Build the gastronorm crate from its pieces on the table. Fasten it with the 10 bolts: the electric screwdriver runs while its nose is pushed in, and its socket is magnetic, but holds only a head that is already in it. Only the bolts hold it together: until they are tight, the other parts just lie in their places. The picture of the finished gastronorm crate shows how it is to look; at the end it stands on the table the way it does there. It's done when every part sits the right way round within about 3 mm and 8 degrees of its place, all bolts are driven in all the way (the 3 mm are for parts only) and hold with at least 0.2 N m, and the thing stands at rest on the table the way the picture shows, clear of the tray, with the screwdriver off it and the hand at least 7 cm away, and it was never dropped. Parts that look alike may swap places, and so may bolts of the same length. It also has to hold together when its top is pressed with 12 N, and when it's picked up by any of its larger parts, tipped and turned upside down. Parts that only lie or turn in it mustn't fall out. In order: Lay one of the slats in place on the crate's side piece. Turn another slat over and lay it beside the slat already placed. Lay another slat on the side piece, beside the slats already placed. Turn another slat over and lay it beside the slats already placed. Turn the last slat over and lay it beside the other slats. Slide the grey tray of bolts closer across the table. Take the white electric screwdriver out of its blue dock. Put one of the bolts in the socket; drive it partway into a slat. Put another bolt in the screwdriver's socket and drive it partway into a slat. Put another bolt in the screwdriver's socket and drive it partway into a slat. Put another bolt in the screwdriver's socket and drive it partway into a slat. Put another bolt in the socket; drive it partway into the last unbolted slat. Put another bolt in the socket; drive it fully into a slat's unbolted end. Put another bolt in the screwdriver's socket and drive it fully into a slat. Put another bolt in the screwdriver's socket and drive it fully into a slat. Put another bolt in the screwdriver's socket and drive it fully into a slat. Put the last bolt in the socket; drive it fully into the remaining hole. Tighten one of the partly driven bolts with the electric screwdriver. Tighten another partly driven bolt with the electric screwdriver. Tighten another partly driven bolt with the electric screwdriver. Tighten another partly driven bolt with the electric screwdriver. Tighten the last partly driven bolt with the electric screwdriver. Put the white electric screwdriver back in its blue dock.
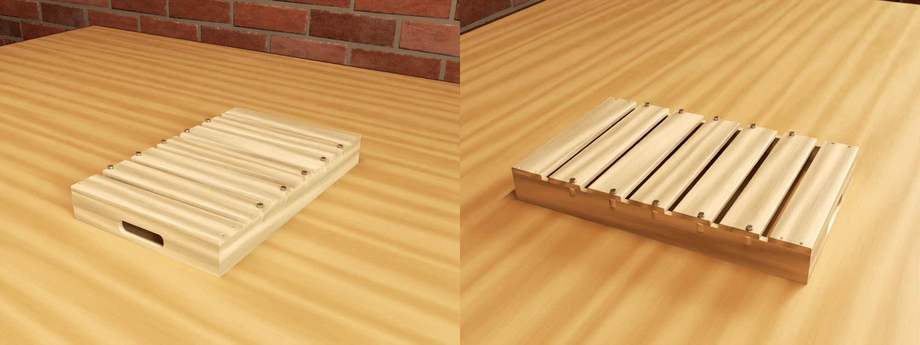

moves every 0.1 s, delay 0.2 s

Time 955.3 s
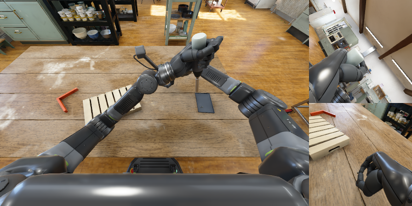C558 R515624361465589471430496571000t518541606i519554607m506545563r489543556l478542551e597582296 L544536312579463451457524413000t535437603i520463569m505465569r491469564l478470563e441610289 E500553

R500498498494515511500
R501498497494515511500
R502498495494514511500
R503498494493514512500 Ll500489484
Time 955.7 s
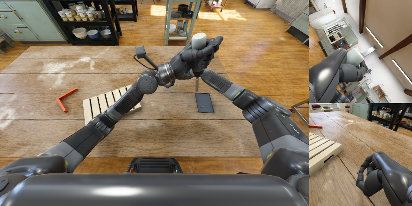C558 R515623361447580473448493585000t518541606i519554607m506545563r489543556l478542551e602585291 L544536312579463451457524413000t535437603i520463569m505465569r491469564l478470563e440610289 E500553

R503498493493514513500e514505484
R504497492494514513500
R506496490494513513500
R507496487493512514500
